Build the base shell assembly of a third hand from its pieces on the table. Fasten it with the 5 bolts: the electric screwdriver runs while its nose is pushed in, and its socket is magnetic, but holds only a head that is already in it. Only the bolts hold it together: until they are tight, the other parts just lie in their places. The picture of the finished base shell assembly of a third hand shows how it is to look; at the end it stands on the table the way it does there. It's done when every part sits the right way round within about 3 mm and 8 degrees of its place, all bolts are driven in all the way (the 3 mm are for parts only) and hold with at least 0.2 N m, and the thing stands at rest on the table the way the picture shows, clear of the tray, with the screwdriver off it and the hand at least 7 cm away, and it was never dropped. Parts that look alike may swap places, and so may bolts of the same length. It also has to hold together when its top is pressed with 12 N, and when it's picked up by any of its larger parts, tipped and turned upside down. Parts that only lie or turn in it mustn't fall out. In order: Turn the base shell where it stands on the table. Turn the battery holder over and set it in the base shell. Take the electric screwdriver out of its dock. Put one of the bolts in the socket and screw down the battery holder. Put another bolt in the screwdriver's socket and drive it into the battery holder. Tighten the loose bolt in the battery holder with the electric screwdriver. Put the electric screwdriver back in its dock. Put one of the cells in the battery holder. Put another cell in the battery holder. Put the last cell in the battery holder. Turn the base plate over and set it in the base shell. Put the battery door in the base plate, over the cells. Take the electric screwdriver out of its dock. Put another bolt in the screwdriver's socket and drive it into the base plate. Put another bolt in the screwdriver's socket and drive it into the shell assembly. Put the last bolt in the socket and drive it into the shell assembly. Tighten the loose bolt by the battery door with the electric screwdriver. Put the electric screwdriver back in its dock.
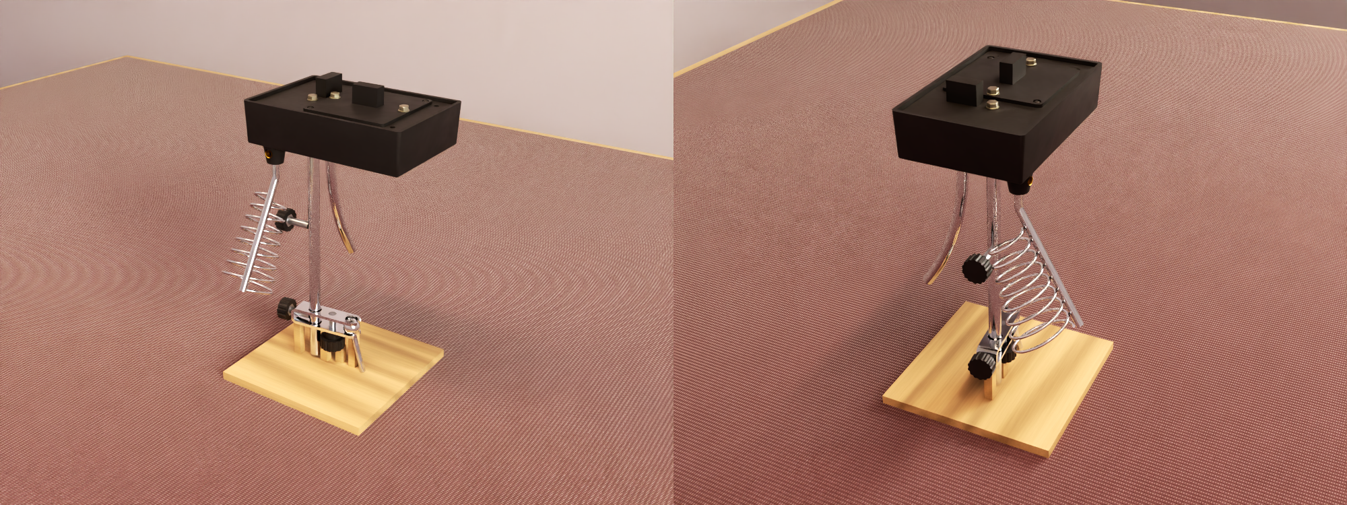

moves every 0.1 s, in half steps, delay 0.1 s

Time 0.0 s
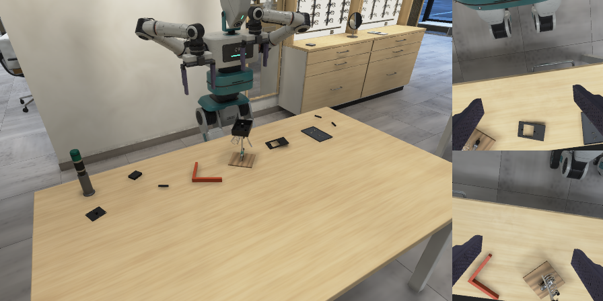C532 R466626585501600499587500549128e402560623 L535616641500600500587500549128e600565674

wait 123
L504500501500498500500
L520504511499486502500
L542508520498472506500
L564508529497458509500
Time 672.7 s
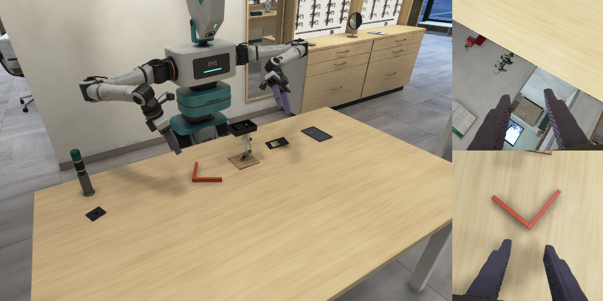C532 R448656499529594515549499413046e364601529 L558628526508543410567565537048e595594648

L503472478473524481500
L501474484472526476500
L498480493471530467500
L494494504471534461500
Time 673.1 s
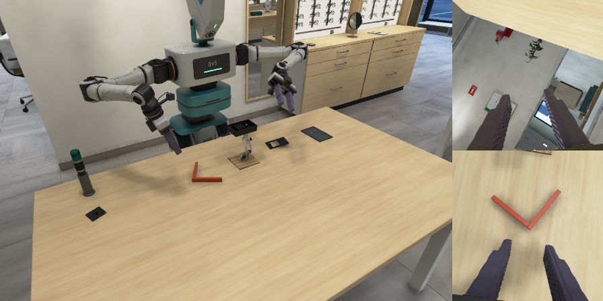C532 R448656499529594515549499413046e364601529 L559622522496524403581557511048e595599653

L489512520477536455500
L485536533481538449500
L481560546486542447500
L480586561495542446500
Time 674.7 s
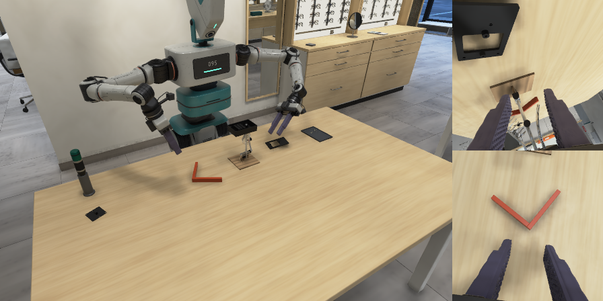C532 R448656499529594515549499413046e364601529 L555677567446557438560475424048e590611679

Re499496502
hold
hold
hold
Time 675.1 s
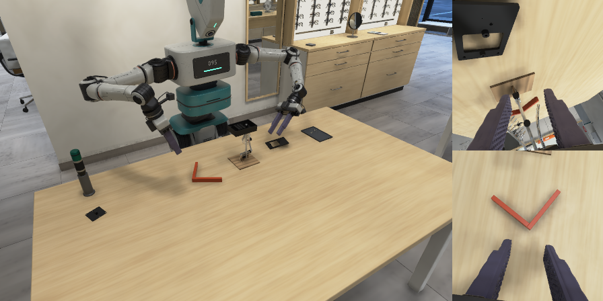C532 R448656499529594515549499413046e364601529 L555677567446557438560475424048e590610679

hold
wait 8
L500500500500500500504
L501504504504502495500
L501508509511504487512
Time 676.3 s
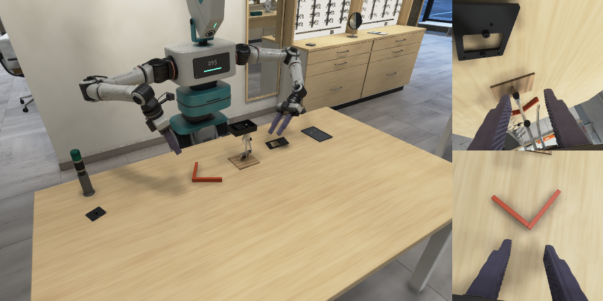C532 R448656499529594515549499413046e364601529 L555677567446558439560475424048e590611679

L503512511518506477500e505496491
L503514516526508466521
L506516519532510460500
L510518520535512459509
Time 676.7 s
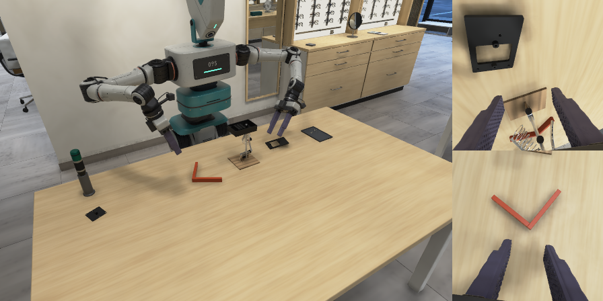C532 R448655499529594515549499413046e364602529 L556680570460580455549477416069e592609674

L511518523535512459500
L513516525537514459508
L513514525536514461500
L513510523535512463503
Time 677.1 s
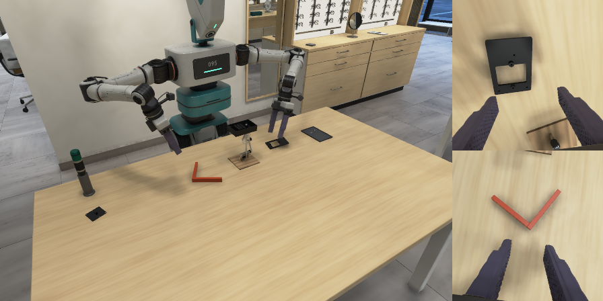C532 R448656499529595515549499413046e364602529 L558683575481596478536486408086e594608663

L511506518530510472500
L508504513521508480500
L504502508513506487500
hold
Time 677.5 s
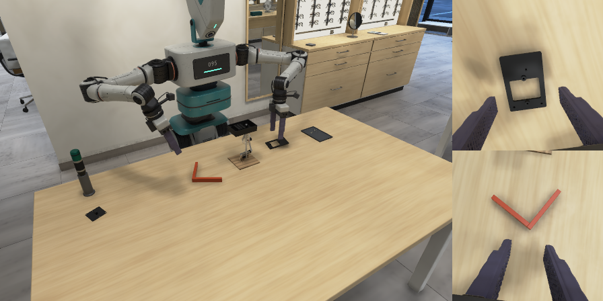C532 R448656499529595515549499413046e364602529 L561684578500600499527499404089e594608646

hold
hold
hold
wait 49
L503510503
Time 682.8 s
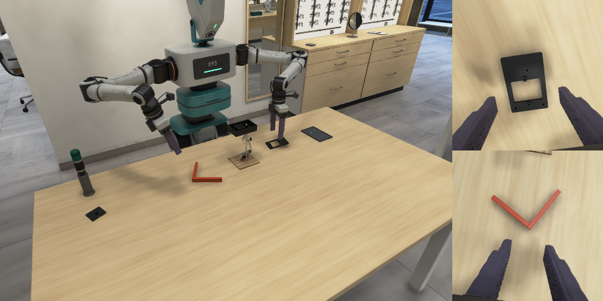C532 R448656499529594515549499413046e364602529 L560684578500600499527499404089e594608645

L509526505
L515538505502500501500
L517544506e500508506
L513540506
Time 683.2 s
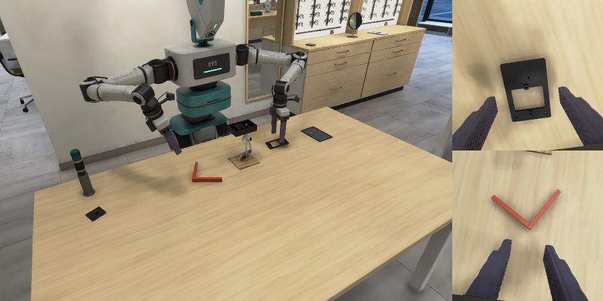C532 R448655499529594515549499413046e364602529 L563692580500600500527500404089e594610647

L509532503
L503526503
L500524500
L500518500
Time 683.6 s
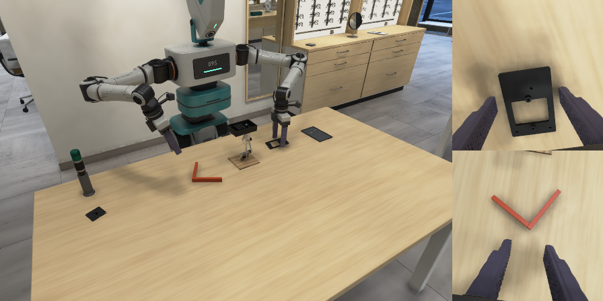C532 R448656499529594515549499413046e364601529 L564698580500600500527500404089e594611647

hold
hold
hold
hold
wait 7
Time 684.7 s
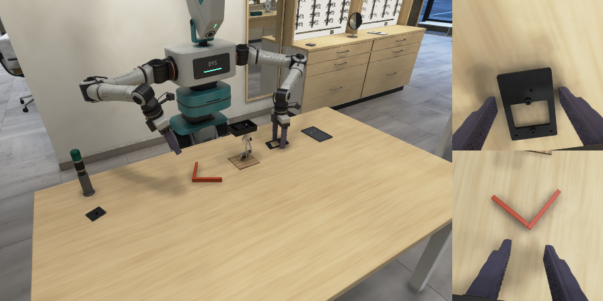C532 R448656499529594515549499413046e364601529 L564699580500600500527500404089e594612647

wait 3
L500500500500500500460
L498500499500500500460
L498500499500500500460
L500500500
L500500500500500500460
L500500500500500500490
L500500500500500500490
L500500500500500500490
hold
hold
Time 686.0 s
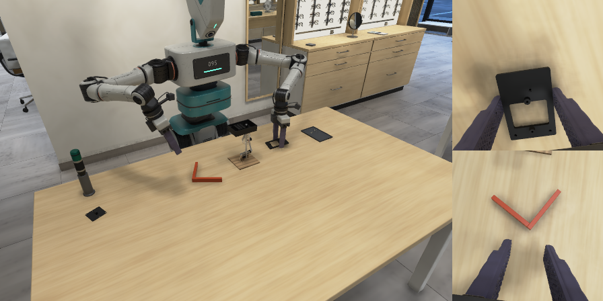C532 R448656499529594515549499413046e364601529 L564699580500600500527500404069e594612647

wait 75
R507498504501500496503 L500494500
R524488516506500489500 L497476497499502502500
R542478531513498481496 L490454492496506507500
R563468544519496473500 L481440487491514514500
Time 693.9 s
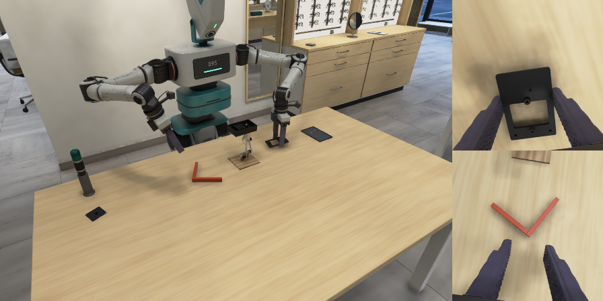C532 R452654502534592518549499413046e364602529 L564696580499600499526500403069e594612647

R579460553522496465489 L472432482486524523500
R588454560526498460500e503498497 L456424473479534533500
R588450560526498460492 L444418467472540539500
R586448560526498460500 L438416465466542539500
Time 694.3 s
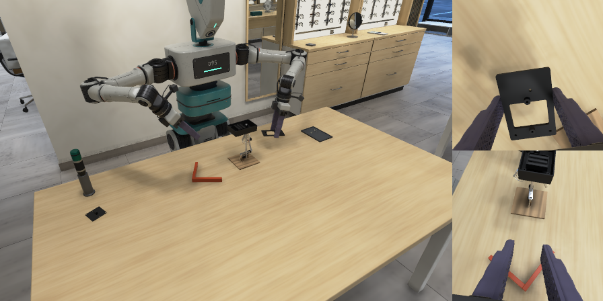C532 R470644514556575534551501414035e365602528 L556680575478597489506490401069e595607653

R584448559526498458496 L435416468462542540500
R582446558526498458500 L436414471456540538500
R578446557524498458497e514512488 L439414469453538535500
R581448556524498458500 L441414468451536534500
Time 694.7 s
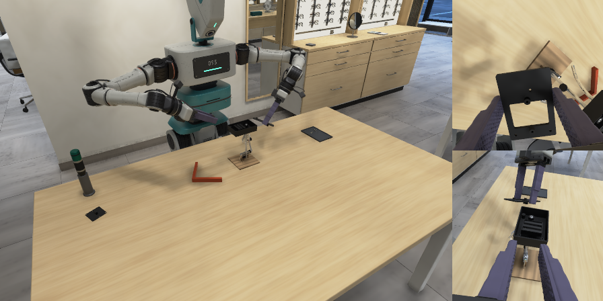C532 R490631528576543549554501416028e369605525 L539659567442577472481454413069e594608660

R579448553526498458497 L444412467449532534500
R575450552526498460500 L444410467446528531500
R567454547520500465500 L443408469442524529500
R548466535515500473500 L443406469439520531500e496528492
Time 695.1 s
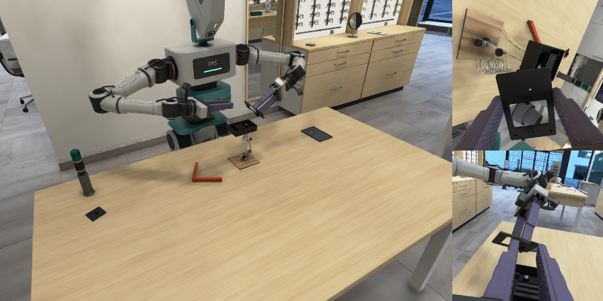C532 R505621538582514555555501417025e374610522 L528641560422551463478423440069e594612660

R528478524510500482500e520520492 L445408469440516529500
R513490511505500491500 L447412468441512527500
R503496503501500496503 L454422472446508524500
L466442481458502518500
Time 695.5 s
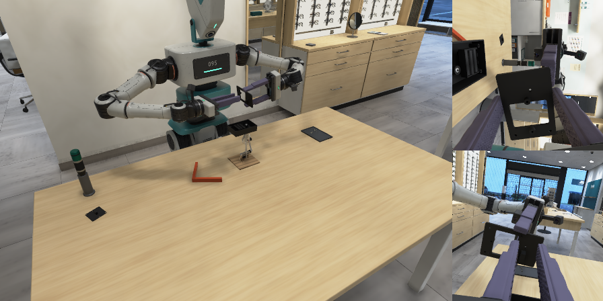C532 R510617542583501556556500417025e379615519 L516621554410514458492402482069e593620657

L478462489473500512500
R500500500500500500496 L491480497487500506500
R500502500 L498494499
hold
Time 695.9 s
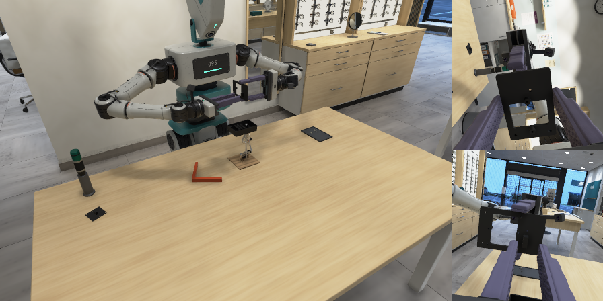C532 R510617542583501556556500417028e379615519 L513614552410500457500400500069e591626653

hold
hold
hold
hold
L500500500
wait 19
R508498507
R518498514502500501500
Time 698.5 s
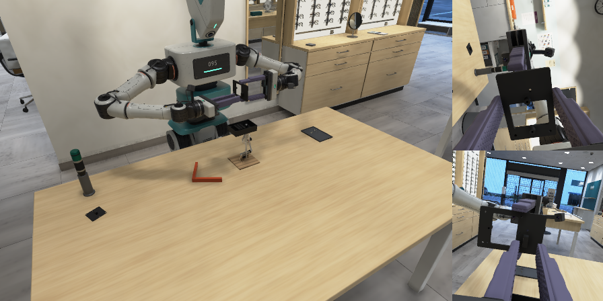C532 R510617542583501556556500417024e379615519 L513614552410501457500400499069e591626653

R523498520
R523500520501500498500
R519500519501498498500
R517498518
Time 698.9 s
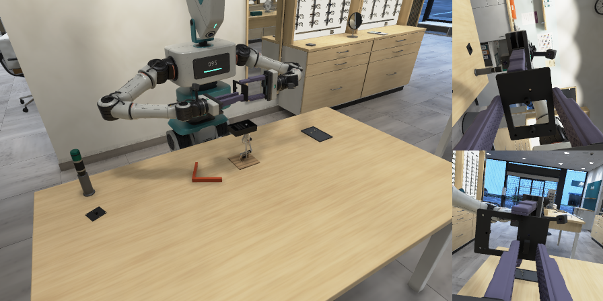C532 R515617547583500556556500417024e384617517 L513614552410501457500400499069e591626653

R511498512
R503500505
hold
R500500500500500500476
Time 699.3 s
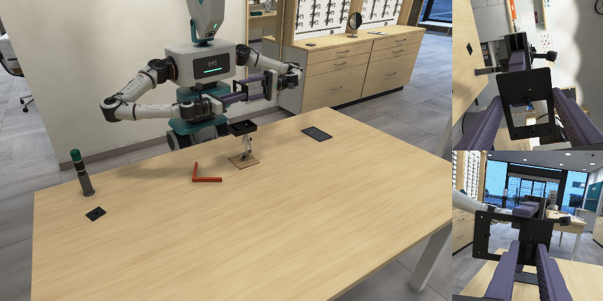C532 R517617549583500556556500417024e385618517 L513614552410501457500400499069e591626653

hold
hold
hold
hold
hold
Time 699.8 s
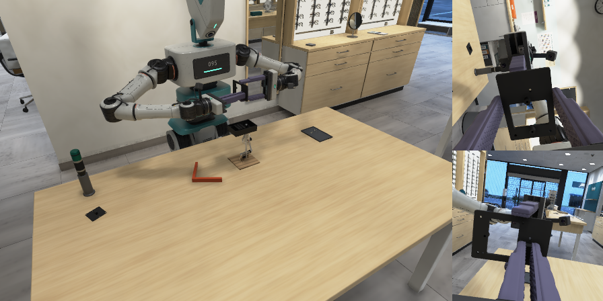C532 R517616549583500556556500417007e385618517 L513614552410501457500400499069e591626653

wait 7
L500500500498500499516
hold
hold
hold
L500500500
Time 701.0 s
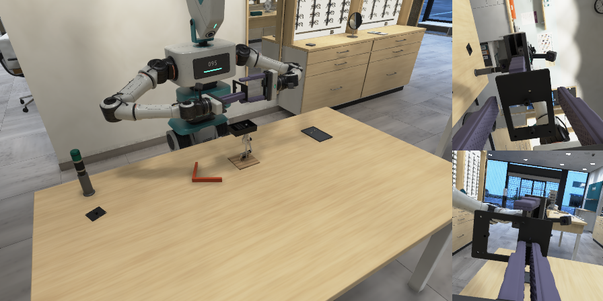C532 R517617549583500556556500417007e385618517 L513614552410500457499400500085e591626653

L511500506
L527498515
L541500522
L549502524
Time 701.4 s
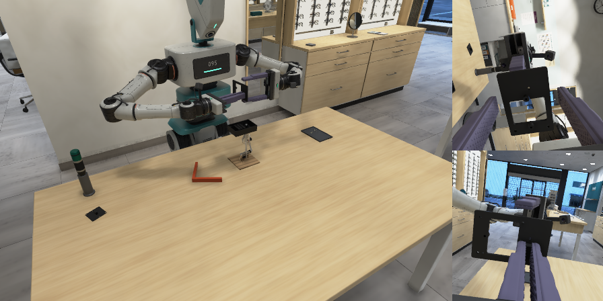C532 R517617549583500556556500417007e385618517 L518614555410500457499400500085e591625657

L545502523
L534504518
L518502510
L505500504
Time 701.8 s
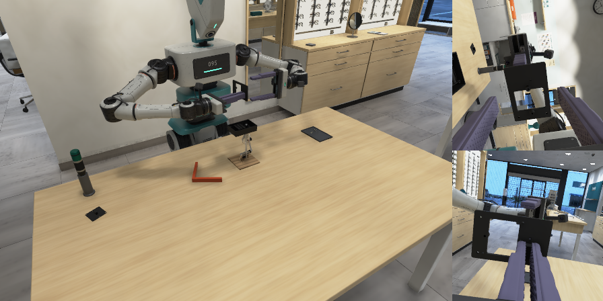C532 R517617549583500556556500417007e385618517 L526615558410500457499400500085e591624662

hold
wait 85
R498500499 L501500503
R495506496489500503500 L510504516
R492512493471500505500 L519510532
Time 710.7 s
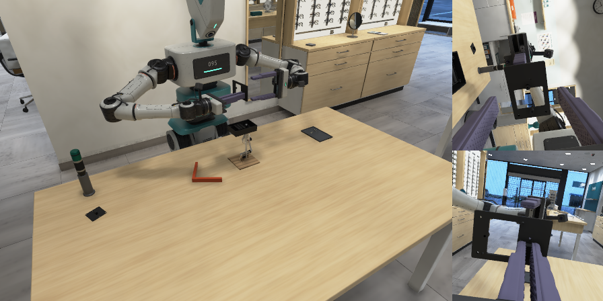C532 R516617548583503556556498417007e385616517 L527615560410500457499400500085e591624664

R489522490453496510500 L531516552
R486530485441492514500 L538516569
R483534480434488516500 L544520578
R480534477434484516500e514442490 L547524581
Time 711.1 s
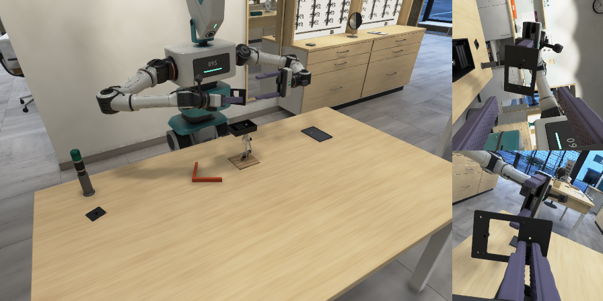C532 R514622546579529554561473425007e384609516 L533618572410500457499400500085e590620674

R478534476436480517500 L548528579
R477534475437476519500 L548528577
R475536475438470522500 L551528576
R475536475440466522500 L551528576
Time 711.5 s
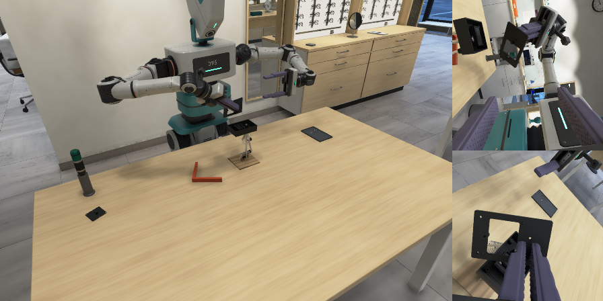C532 R509630542564564543577452457007e389597513 L544624589410500457500400500085e586609688

R475534475443464526500e552456490 L547526574
R473532474449460527500 L541524573
R471528474452458531500 L532518557
R469524473454456531500 L521510538
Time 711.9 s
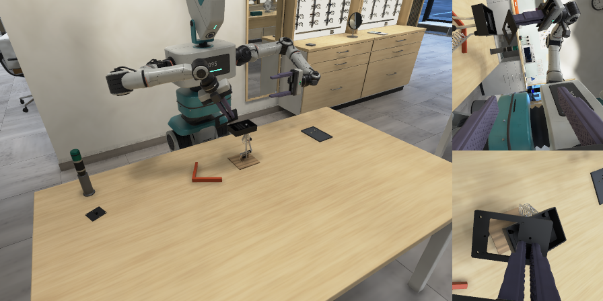C532 R503639536538589525592460502007e400589511 L554629605410501457499400500085e583600695

R470524475460454533500e568460499 L510506520
R471522478465456535500
R479516480474466529500
R484510484483476520500
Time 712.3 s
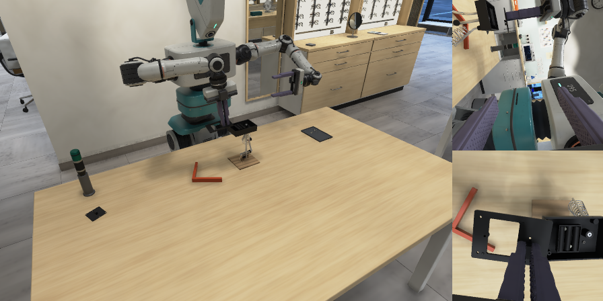C532 R495645531506600503590493543007e418580511 L556630608410500457500400500085e582597695

R490504491492486510500
hold
R499500502499500502500 L502500501
hold
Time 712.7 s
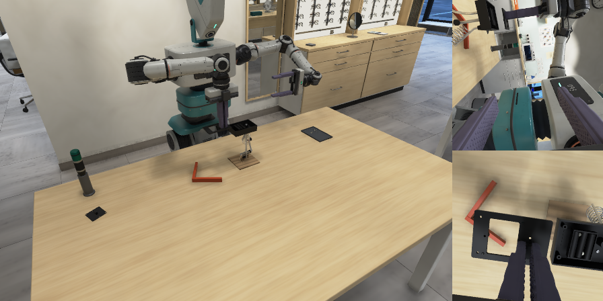C532 R494646529502600499588499548007e420579511 L556630608410500457500400500085e582597695

hold
hold
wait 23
R507498504
R523498514503500499500
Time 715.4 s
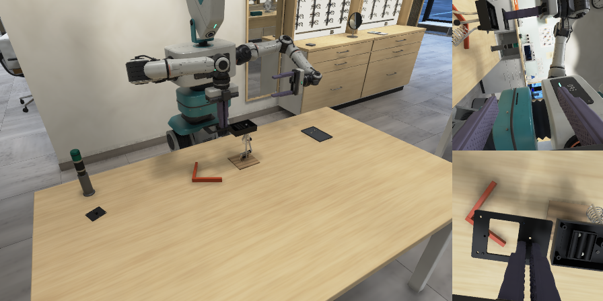C532 R494646530501600499588499548007e420579511 L556630608410500457500400500085e583597695

R541498522 L500500500
R551498525504500501500
R555498531504498499500
R558500534504498499500
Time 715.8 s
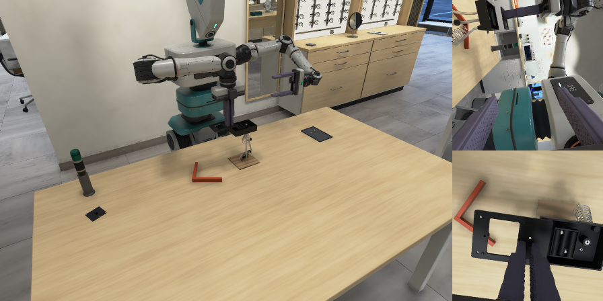C532 R502645534501600501588499548007e429579512 L556630608410500457499400500085e583597695

R558500534504500499500e558494517
R557500531504500499500
R550498527503500497500
R539504521
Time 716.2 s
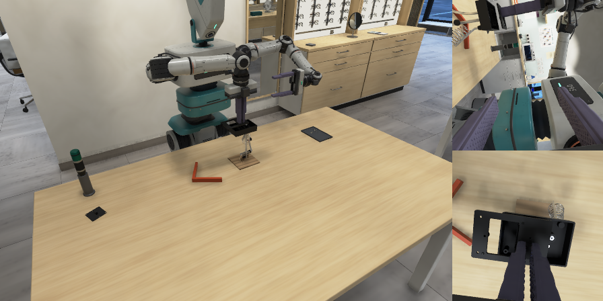C532 R516645542501600505587497549007e444578516 L556630608410500457500400500085e582597695

R529510514503500499500
R516516509
R506516506
hold
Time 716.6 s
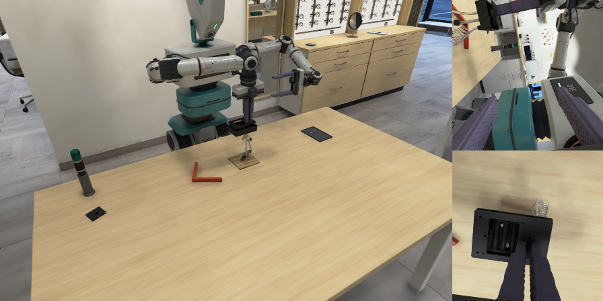C532 R522648544502600506587495549007e448580517 L556630608410500457500400500085e582597695

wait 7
R500500500
hold
hold
hold
hold
hold
hold
R500500500
R501502498
R501504496
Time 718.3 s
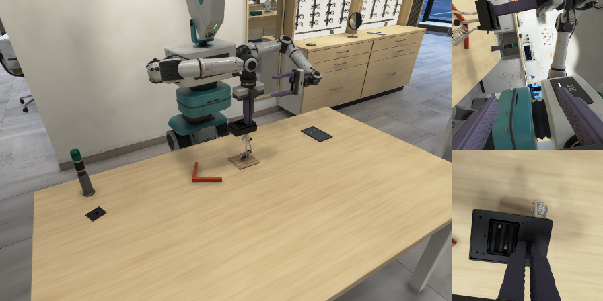C532 R522649545502600506587495549007e448580517 L556630608410500457500400500085e582597695

R501506498500498500500
R501506498
R501500496
R499496496
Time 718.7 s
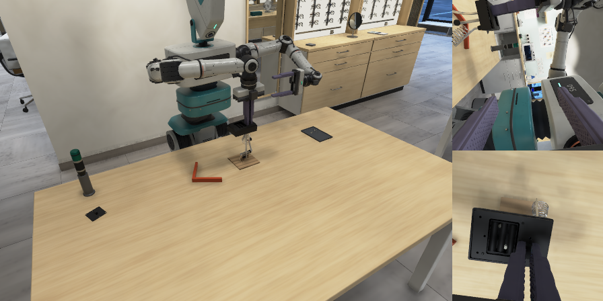C532 R522650544502600506587495550007e449581517 L556630608410500457500400500085e582597695

hold
hold
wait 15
R498500499
R498500499497500501500
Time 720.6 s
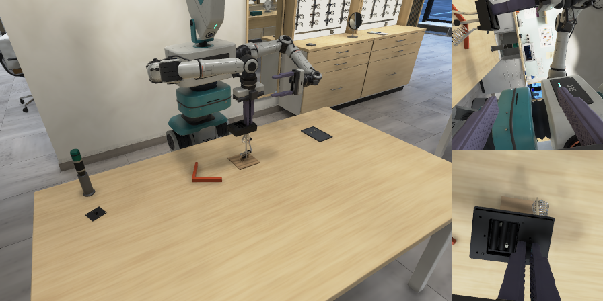C532 R522650544502600506587495549007e448581517 L556630608410500457500400500085e582597695

R500502500496500501500
R500502500496500501500
R500500500496500501500
R500500500496500501500
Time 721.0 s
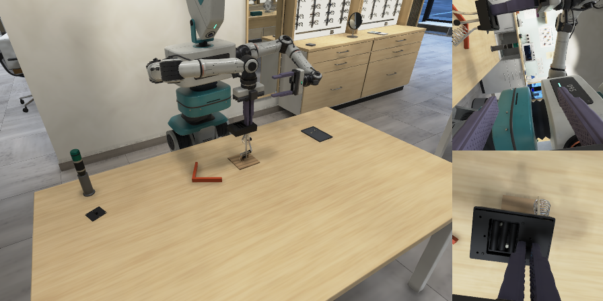C532 R522650544502600504587497549007e449581517 L556630608410500457500400500085e582597695

R499502502496500501500
R499502502496500501500
R501502503
R501504503
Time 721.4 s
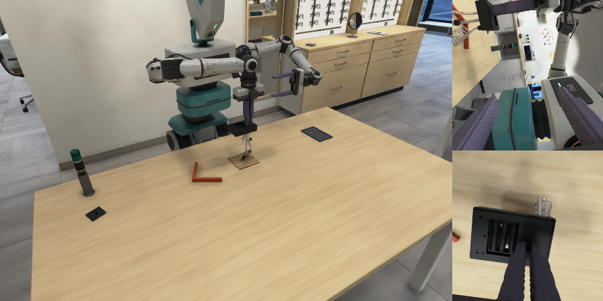C532 R522651544501600500587499550007e450580518 L556630608410500457500400500085e582597695

R500506500
R498504499
hold
hold
hold
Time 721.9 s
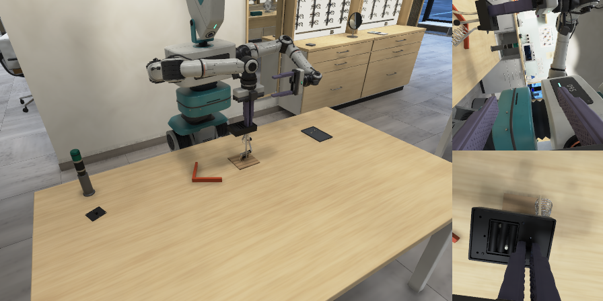C532 R522652544501600500587499549007e450580518 L556630608410500457500400500085e582597695

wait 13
R500500500500500500514
R500500500500500500507
hold
hold
hold
hold
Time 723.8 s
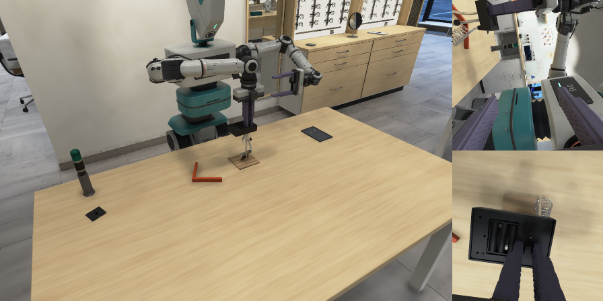C532 R522652544501600500587499550014e450580518 L556630608410500457500400500085e582597695

R500492500
R501478503
R503466499
R507458492
R509456486
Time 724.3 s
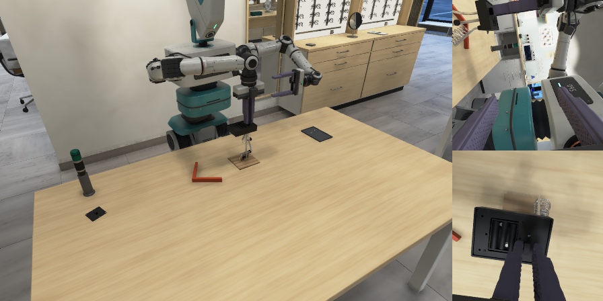C532 R522647544501600500587499550014e450578518 L556630608410500457500400500085e582597695

R508462488
R503474491
R501488496
hold
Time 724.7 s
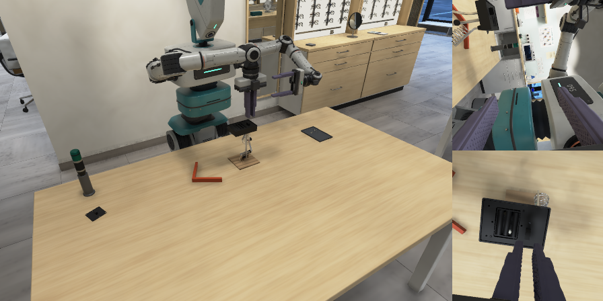C532 R523639541501600500587499549014e450575520 L556630608410500457500400500085e582597695

hold
hold
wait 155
R489500494500506500500
R471502484500514500500
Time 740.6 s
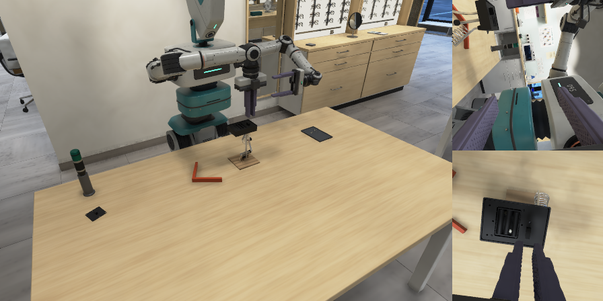C532 R523639541501600500587499549014e449575519 L556630608410500457500400500085e582597695

R448506472500526500504e447492481
R426510463500536500500
R415510457500542500500
R411512456499544502500
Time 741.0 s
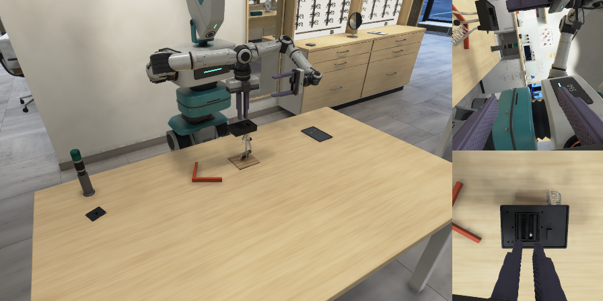C532 R513640536502600500595499532018e439574515 L556630608410500457500400500085e582597695

R410514454499546502500
R407514449499546502500e402506491
R406514448501544503500
R406510448501544503500
